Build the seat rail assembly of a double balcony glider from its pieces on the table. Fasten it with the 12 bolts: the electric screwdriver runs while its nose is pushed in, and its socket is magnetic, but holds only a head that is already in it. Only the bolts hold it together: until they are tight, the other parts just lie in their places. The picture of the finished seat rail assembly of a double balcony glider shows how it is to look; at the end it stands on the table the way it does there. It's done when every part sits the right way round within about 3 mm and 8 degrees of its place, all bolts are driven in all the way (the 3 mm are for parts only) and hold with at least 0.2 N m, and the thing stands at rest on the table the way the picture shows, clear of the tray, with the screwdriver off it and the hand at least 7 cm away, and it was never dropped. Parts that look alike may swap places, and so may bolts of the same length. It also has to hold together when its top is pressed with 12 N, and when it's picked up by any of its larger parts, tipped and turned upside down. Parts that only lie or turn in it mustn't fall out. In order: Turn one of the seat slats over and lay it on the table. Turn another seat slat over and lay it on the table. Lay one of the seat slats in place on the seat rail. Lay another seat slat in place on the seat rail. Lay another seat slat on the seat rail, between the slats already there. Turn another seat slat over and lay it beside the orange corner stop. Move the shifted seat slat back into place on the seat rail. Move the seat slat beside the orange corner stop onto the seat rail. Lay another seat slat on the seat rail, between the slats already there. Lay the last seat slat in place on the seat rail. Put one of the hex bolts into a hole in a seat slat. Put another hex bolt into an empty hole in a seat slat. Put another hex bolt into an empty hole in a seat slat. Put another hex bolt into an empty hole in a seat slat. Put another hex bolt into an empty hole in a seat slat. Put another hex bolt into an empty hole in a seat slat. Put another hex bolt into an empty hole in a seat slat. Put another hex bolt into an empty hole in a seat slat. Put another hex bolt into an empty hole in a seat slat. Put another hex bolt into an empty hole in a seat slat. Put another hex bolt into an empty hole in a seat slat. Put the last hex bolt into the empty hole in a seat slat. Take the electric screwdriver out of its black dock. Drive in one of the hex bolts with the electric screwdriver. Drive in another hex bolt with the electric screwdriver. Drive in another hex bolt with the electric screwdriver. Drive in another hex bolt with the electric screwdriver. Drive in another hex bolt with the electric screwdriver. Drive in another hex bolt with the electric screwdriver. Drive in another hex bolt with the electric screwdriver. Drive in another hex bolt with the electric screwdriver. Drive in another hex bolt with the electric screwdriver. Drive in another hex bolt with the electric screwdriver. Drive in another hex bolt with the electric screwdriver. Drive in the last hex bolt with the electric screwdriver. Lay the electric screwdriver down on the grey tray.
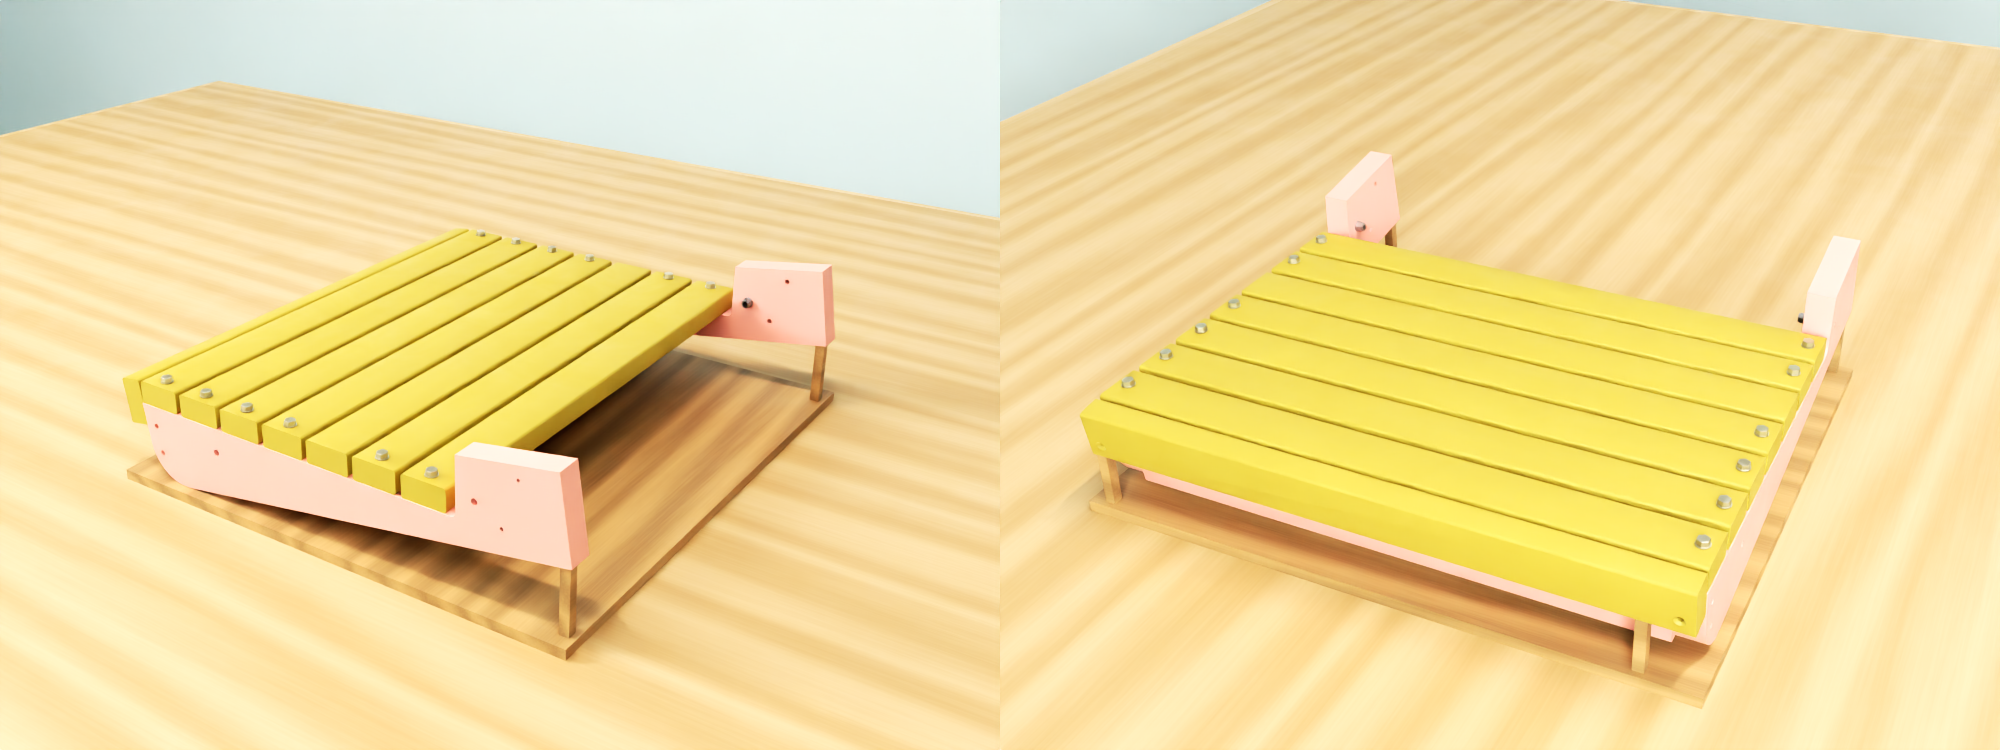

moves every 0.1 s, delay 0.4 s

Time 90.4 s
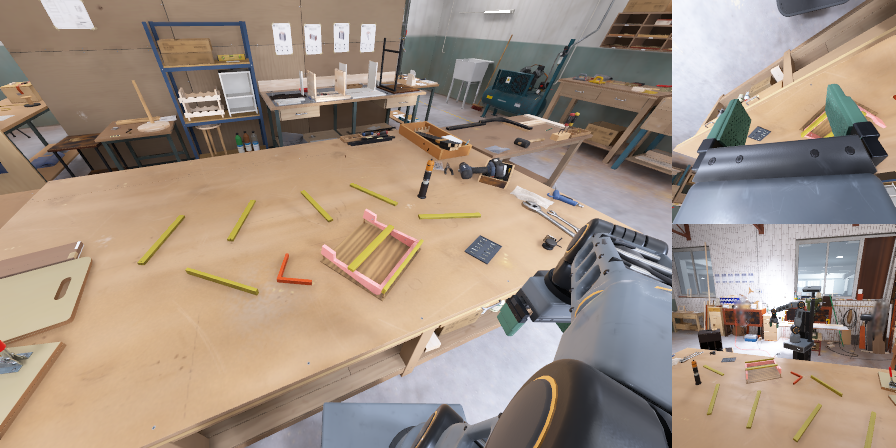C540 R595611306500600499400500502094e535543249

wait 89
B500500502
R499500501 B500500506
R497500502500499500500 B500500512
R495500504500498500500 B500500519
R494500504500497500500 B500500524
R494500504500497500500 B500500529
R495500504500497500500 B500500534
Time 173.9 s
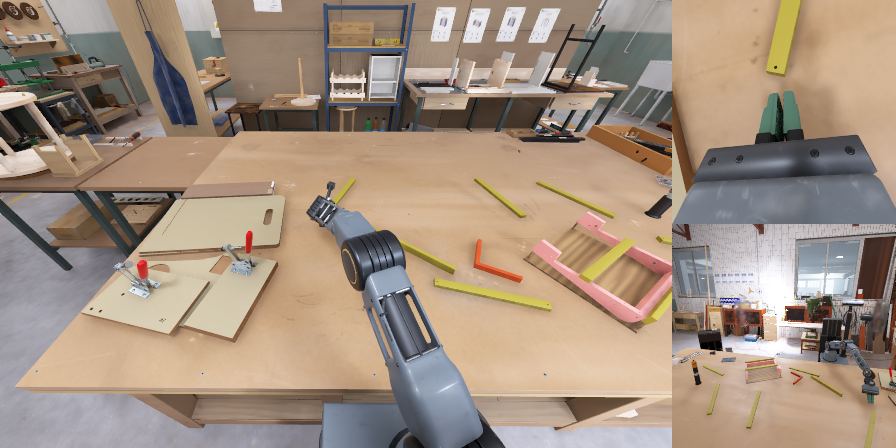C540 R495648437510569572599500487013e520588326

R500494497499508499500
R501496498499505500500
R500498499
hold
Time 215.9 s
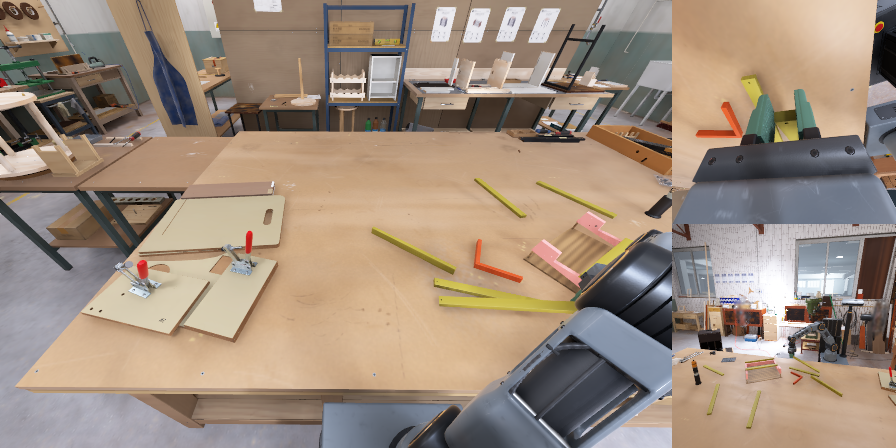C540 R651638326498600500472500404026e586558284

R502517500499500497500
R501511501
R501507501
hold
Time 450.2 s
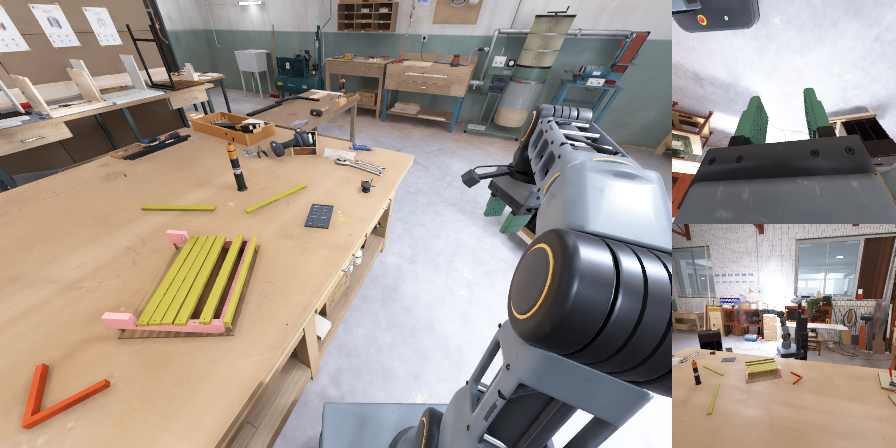C540 R592586351500600500489500599046e554544276

R490499504500497500500 B499500463
R489500504500497500500 B500500470
R488501505500497500500 B501500477
R487500504500497500500 B500500485
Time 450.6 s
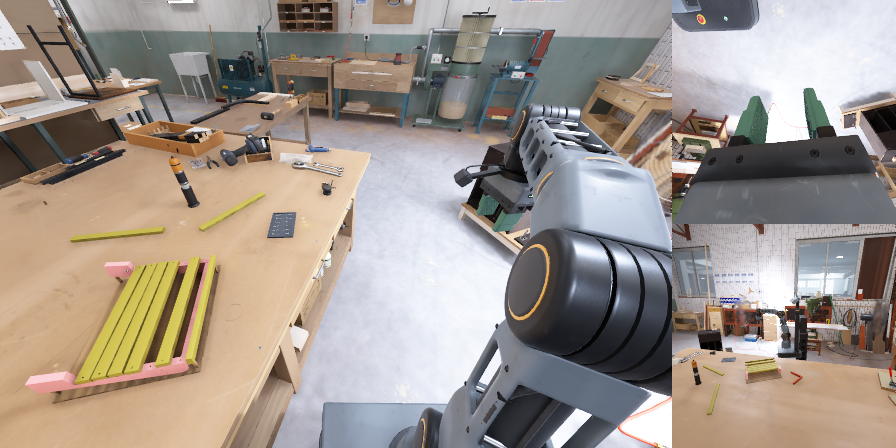C540 R589586353500600500486500599046e554544276

R487499504500496500500 B500500493
R487499504500496500500 B503500498
R489500504 B510500500
R493501503500499500500 B519500501
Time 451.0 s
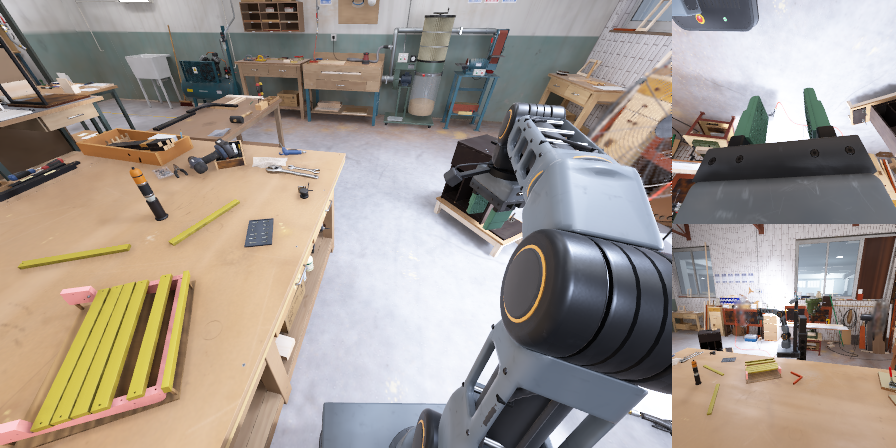C540 R584587354500600500481500598046e552544276

R496501502500499500500 B530500501
R498501502500499500500 B539500501
B547500501
R500500500 B553500501
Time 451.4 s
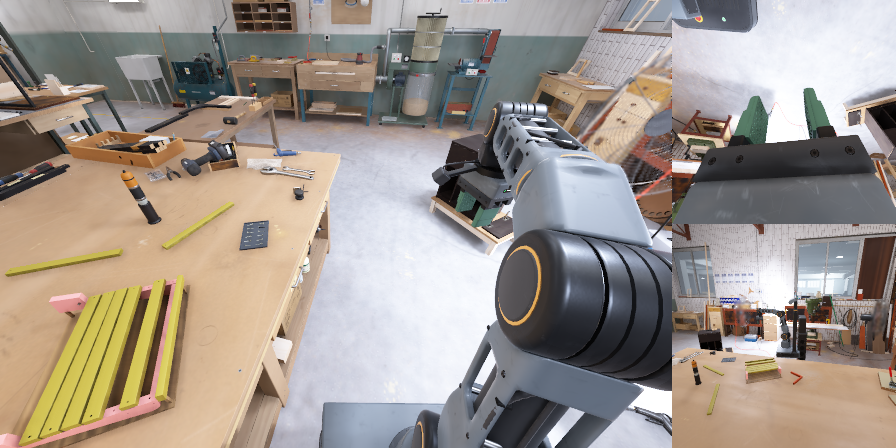C540 R579586356500600500477500597046e551543278

B559500501
B564500501
B568500500
B568500500
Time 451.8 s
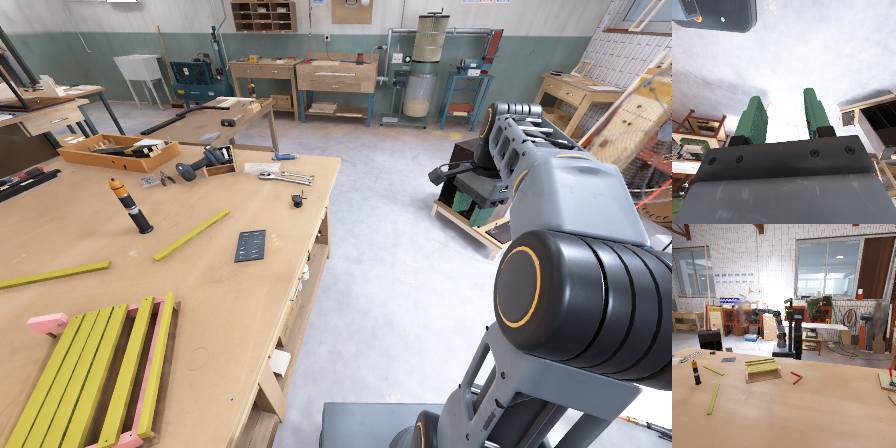C540 R578586357500600500475500597046e551543280

B568500500
B567500500
B564500500
B558500500
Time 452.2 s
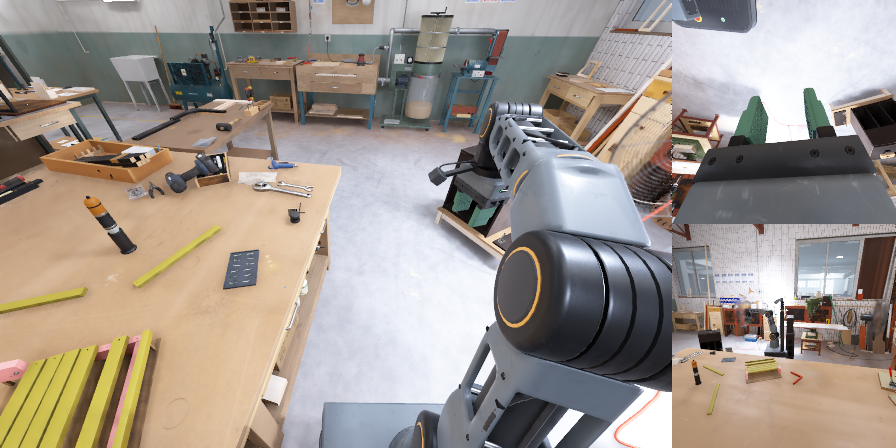C540 R578586356500600500476500597046e551543280

B552500500
B545500500
B537500501
B528500501
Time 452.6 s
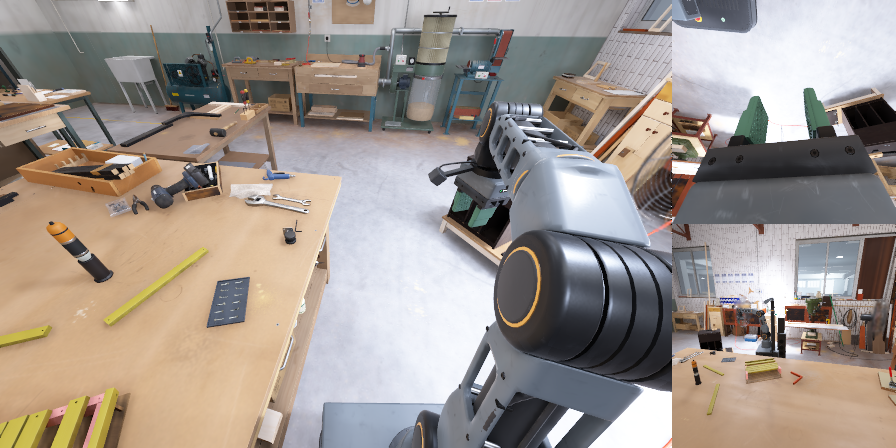C540 R578586356500600500476500597046e551543276

B519500500
B509500500
B502500503
R497499500 B499500508
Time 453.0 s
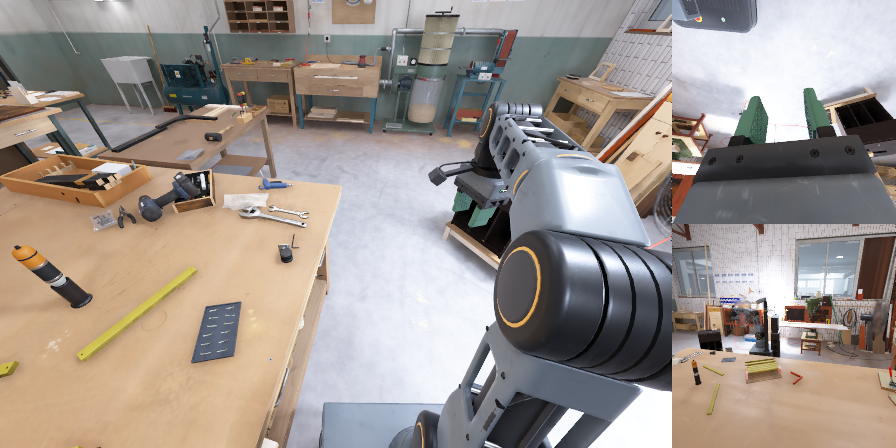C540 R578586356500600500476500597046e551543277

R493500502500498500500 B499500516
R489500503500497500500 B500500525
R487500503500497500500 B500500533
R486500504500496500500 B500500539
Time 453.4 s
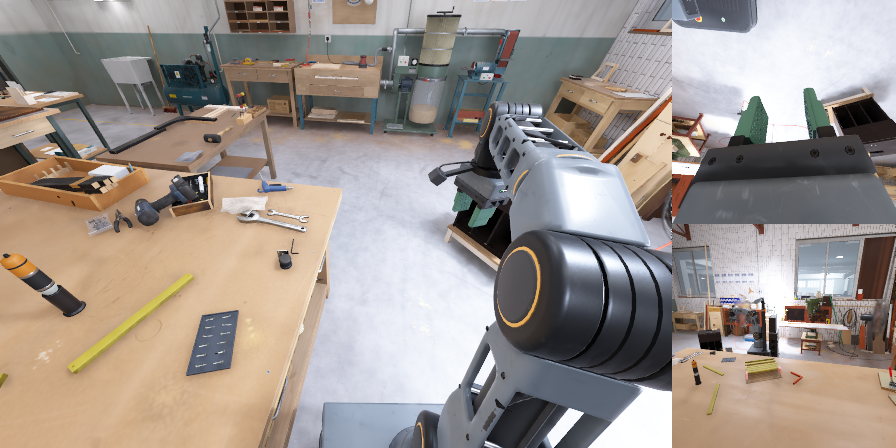C540 R578586356500600500476500597046e551543276

R487500503500496500500 B500500545
R488500503500497500500 B500500552
R488500502500498500500 B500500558
R489500502500497500500 B500500562
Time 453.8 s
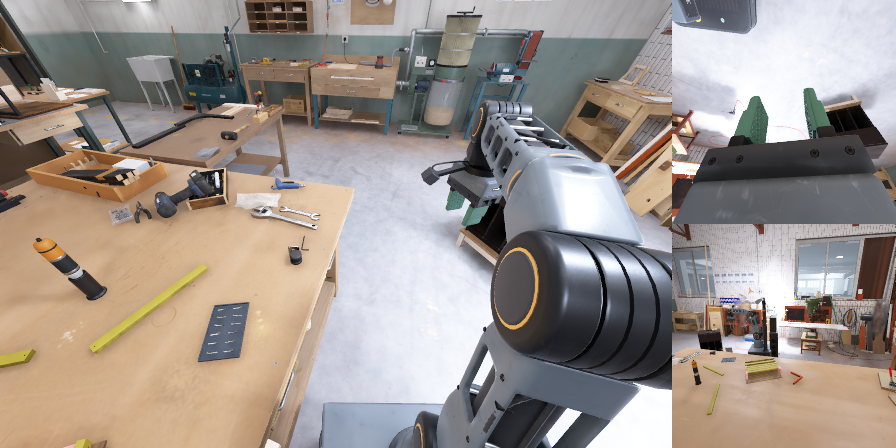C540 R574586357500600500472500596046e550543276

R490500502500497500500 B500500567
R491500502500498500500 B500500572
R491500501500498500500 B500500576
R492500501500498501500 B500500579
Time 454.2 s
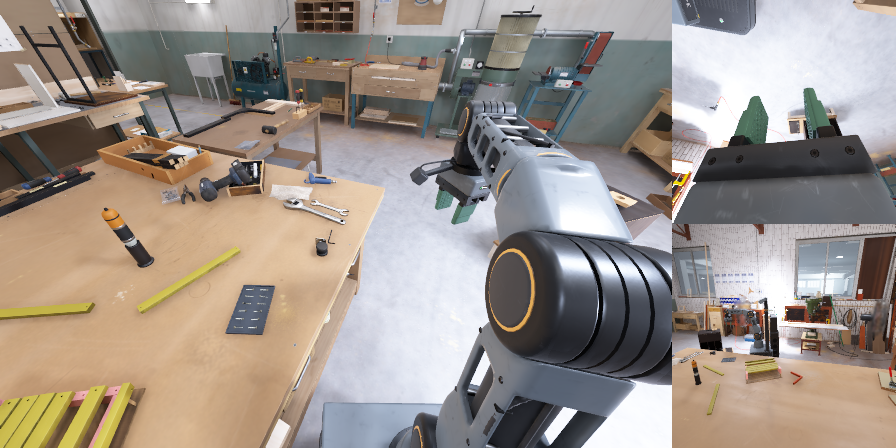C540 R568586359500600500468500595046e549543277

R494500501 B500500581
R495500501500499500500 B500500583
R496500500 B500500584
R497500500501499500500 B500500584
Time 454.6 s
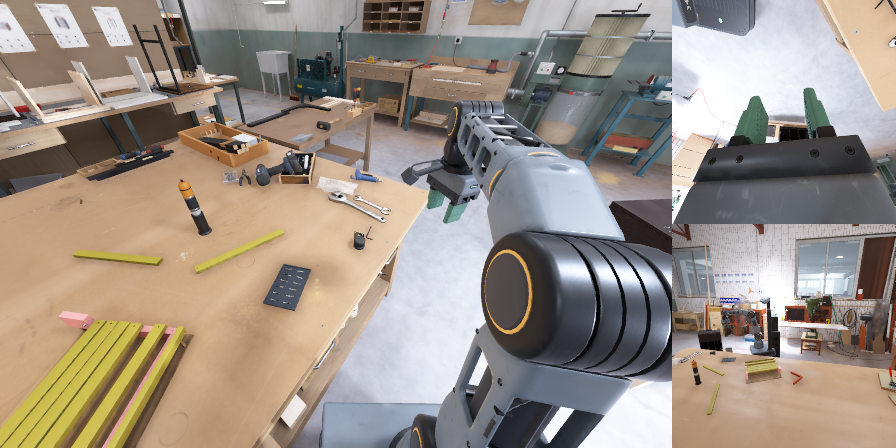C540 R564586360500600500464500593046e548543277

B500500583
B500500582
R501500500 B500500581
R502500500 B500500579
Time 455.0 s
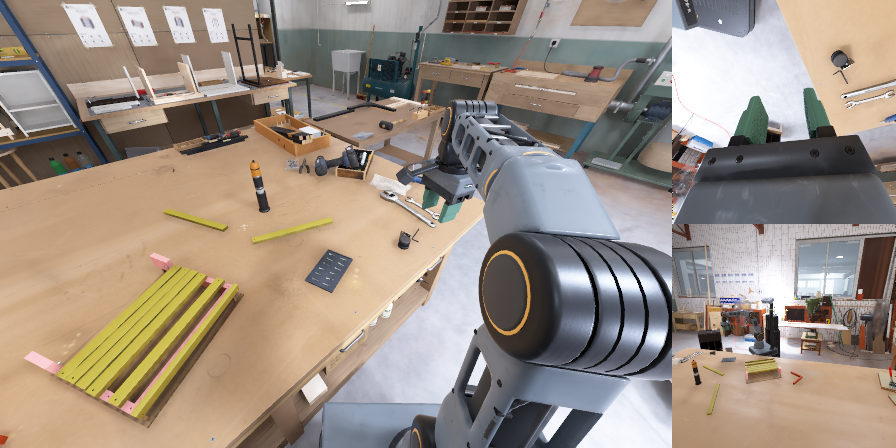C540 R561586360500600500462500593046e547543277

R504500499500501500500 B500500576
R505500499 B500500571
R506499499500502500500 B500500567
R508500499 B500500561
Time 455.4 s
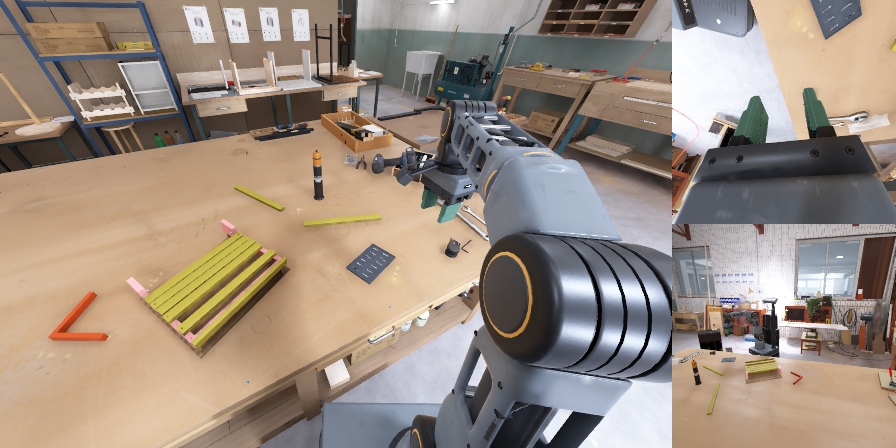C540 R561586360500600501462499592046e548543276

R509500499500502500500 B500500557
R510500498500503500500 B500500550
R510500498500503500500 B500500544
R511500498500503500500 B500500536
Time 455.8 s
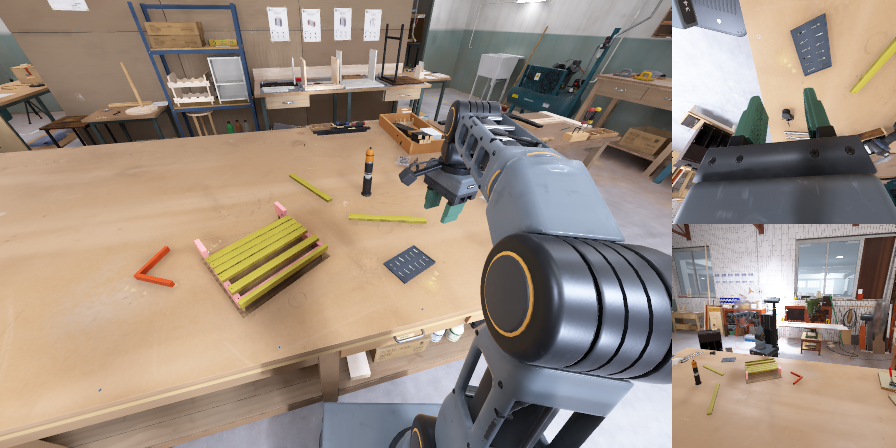C540 R563586360500600501464499593046e548543276

R512500498500503500500 B500500530
R513500497500503500500 B500500523
R513500497500503500500 B500500515
R514500497500503500500 B500500507
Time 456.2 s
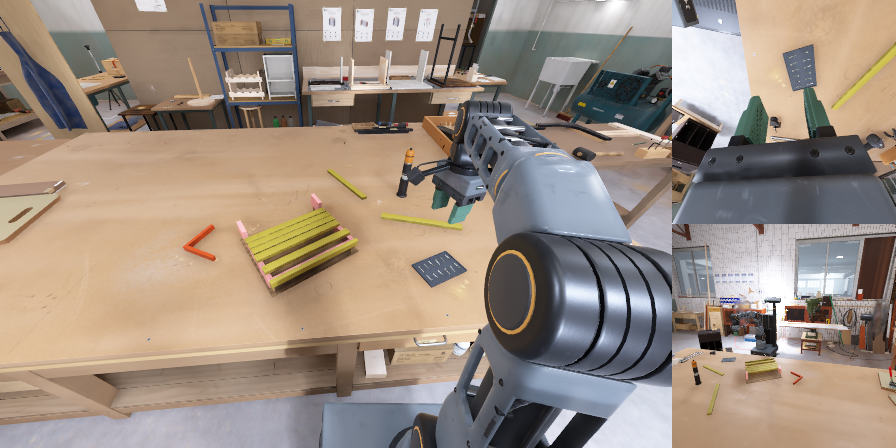C540 R567586359500600501467499594046e549543276

R513500497500503500500
R511500497500503500500
R507500498
R504500499
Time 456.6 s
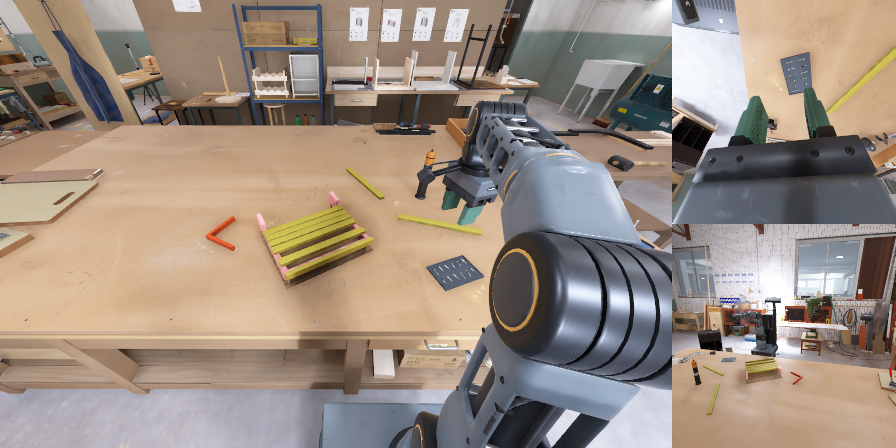C540 R574586358500600501472499596046e550543276

hold
hold
hold
hold
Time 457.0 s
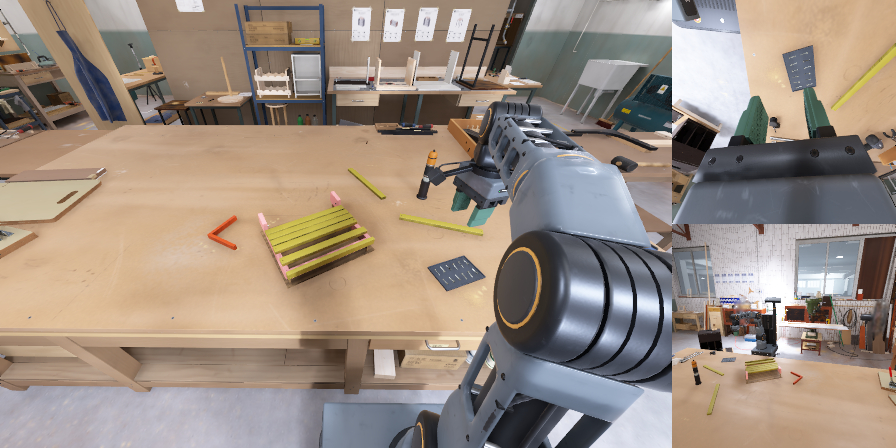C540 R578586356499600501475499597046e551543276

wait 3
B507500500
B520500500
B536500500
B547500500
B551500500
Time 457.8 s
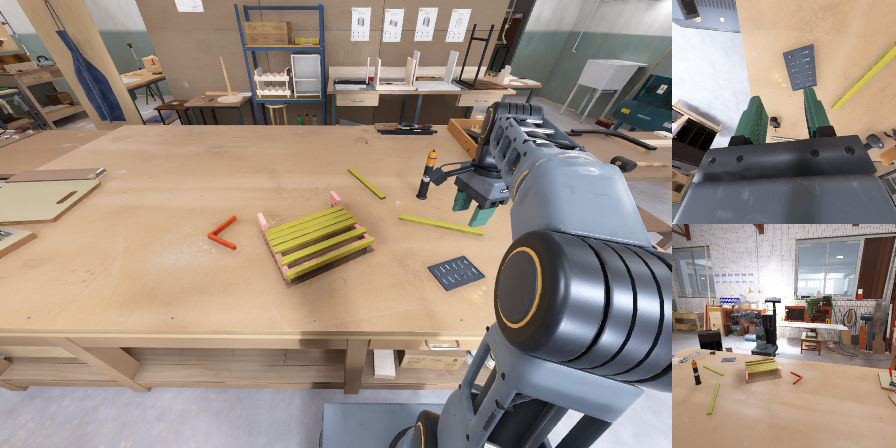C540 R578586356500600501475499597046e551543276

B550500500
B542500499
B529500499
hold
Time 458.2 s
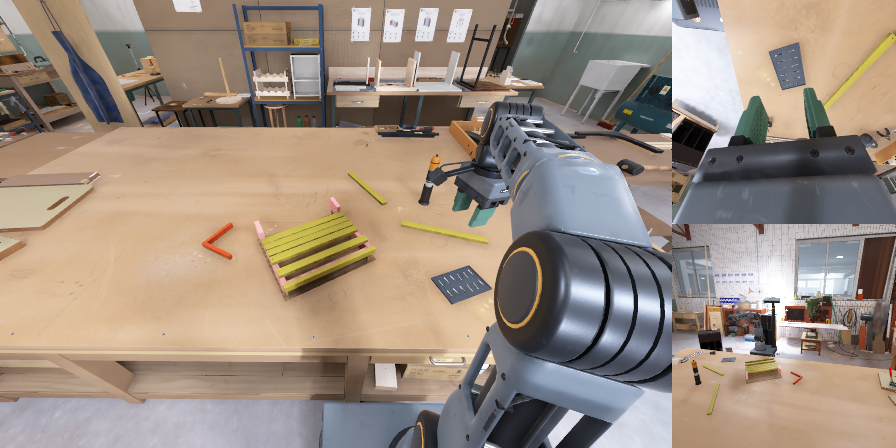C540 R578586356500600501475499597046e551543276

hold
hold
hold
hold
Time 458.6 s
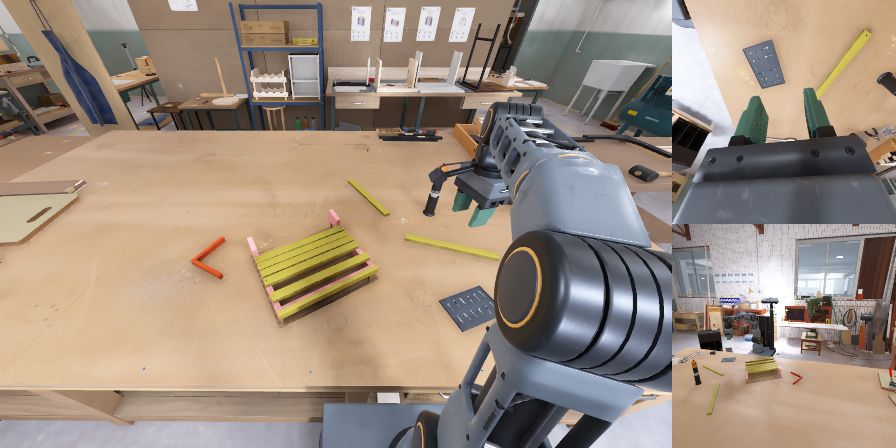C540 R578587356500600500475500597046e551543276

hold
hold
hold
hold
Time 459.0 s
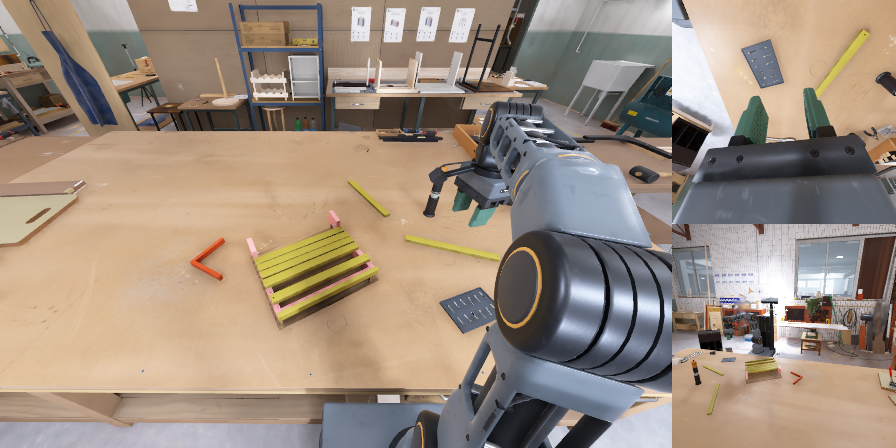C540 R578586356500600501475499597046e551543276

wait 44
R500500502500501500500
R499500506500502501500
R498503514500504502500
R497507523501507502500
R497513530501510503500
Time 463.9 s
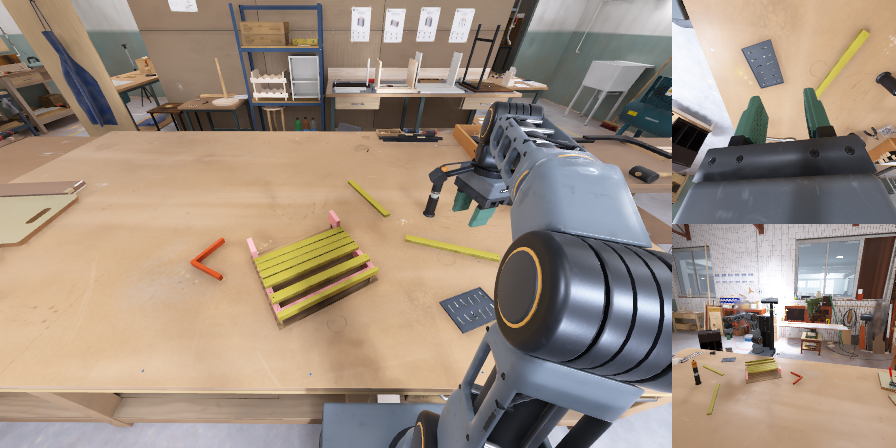C540 R578586356500600501475499597046e551543277

R497519535501511504500
R496525539501512504500
R495528539501512504500
R496528537501511505500
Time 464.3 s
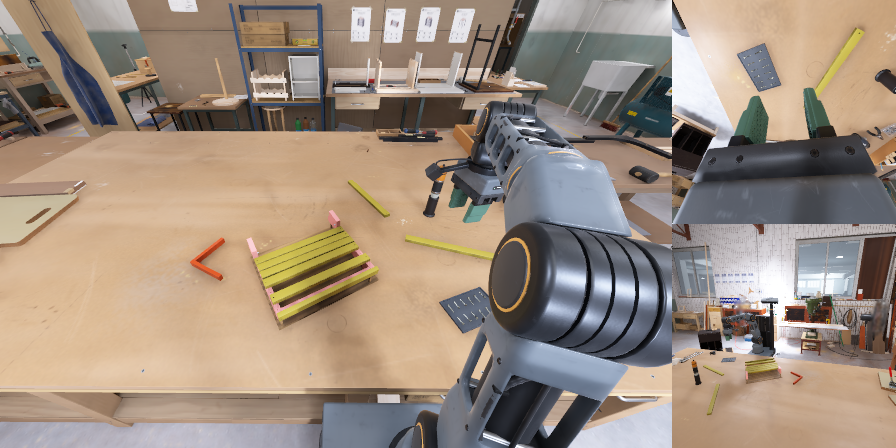C540 R577588362498600501482498598046e552545282

R497529536501511505500
R497530536501511504500
R496531535500511504500
R497532534500511504500
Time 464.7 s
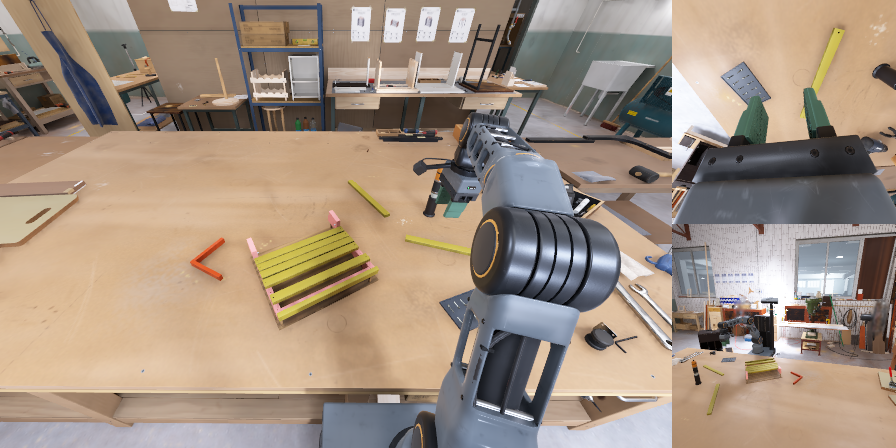C540 R575599380491600503501497600046e557553299

R497534534500511504500
R497532532500509504500
R498529529500508503500
R499522523500506502500
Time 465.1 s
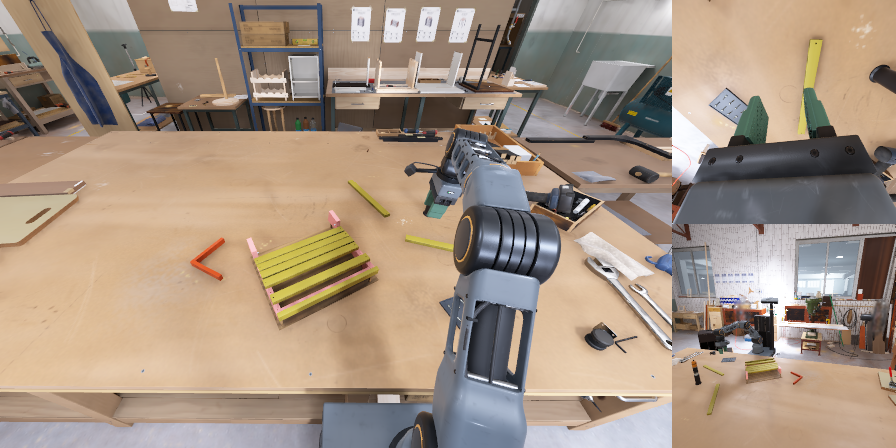C540 R574611394486599505516497599046e559562310

R499515515501503502500
R499509508501501501500
R500503503
hold
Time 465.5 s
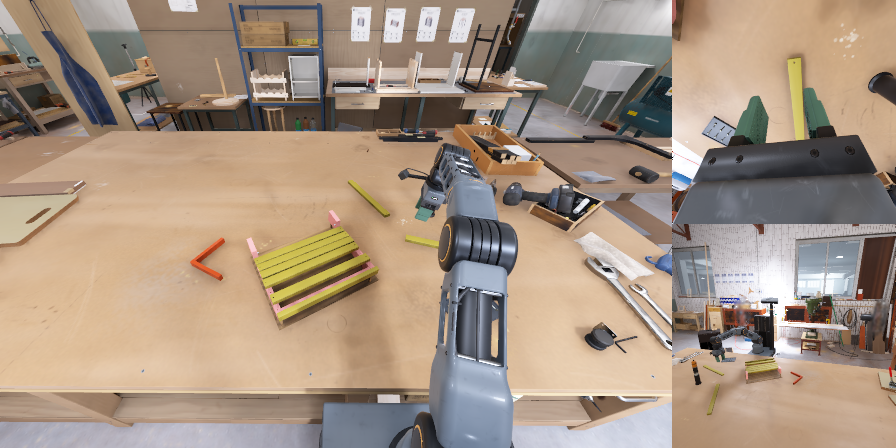C540 R573626409481598506531500595046e562580325

hold
hold
hold
R500500500
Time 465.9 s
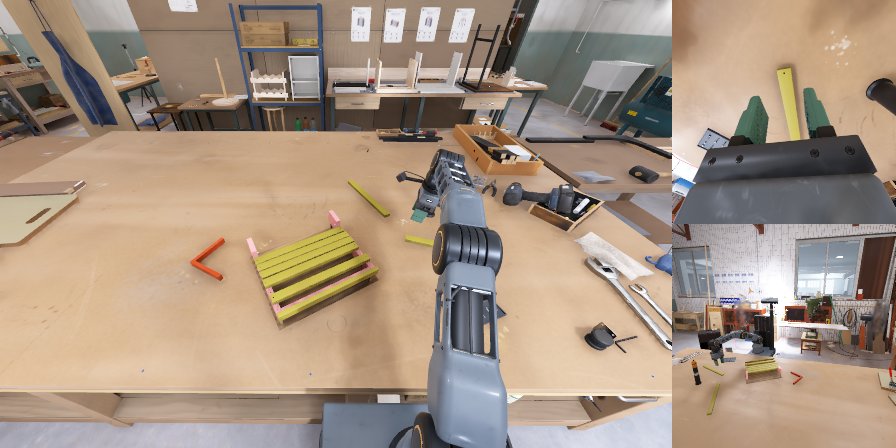C540 R572629412480598507533500594046e562583326

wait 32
R501500500
R504503499
R509506497499501499500
R517510494499501497500
R525514491499500496500
R530517489499500495500
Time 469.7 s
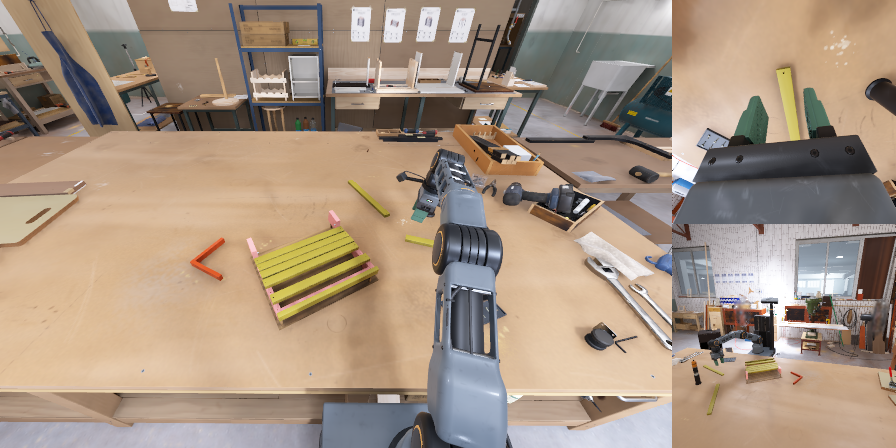C540 R573629412480598507533500595046e562583326

R531520488498500494500
R532521489498500494500
R532521490498500494500
R531522490498500494500
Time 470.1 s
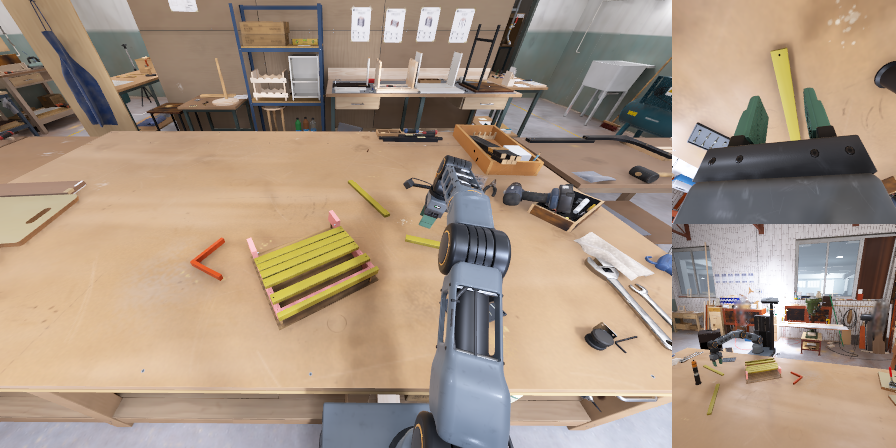C540 R581634409484599506533500594046e564582325

R529523491498500494500
R524523492498501495500
R518522493499500496500
R510517496499500498500
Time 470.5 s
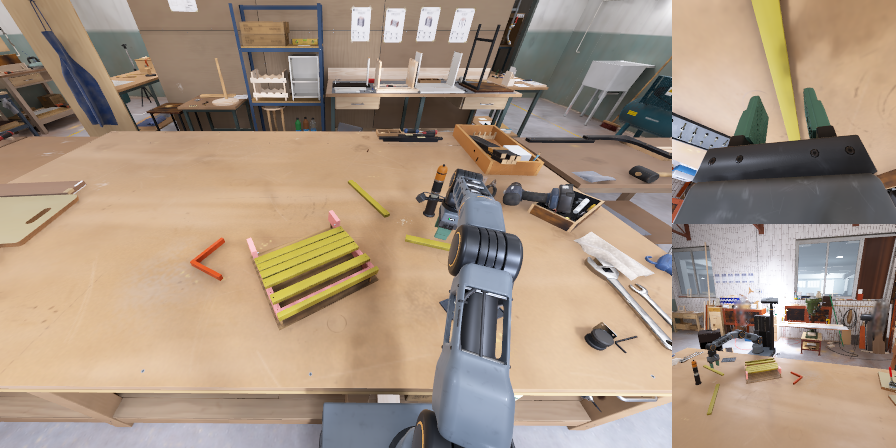C540 R595643404493600503533499594046e569582324

R504511498
R501507499
R500504500
hold
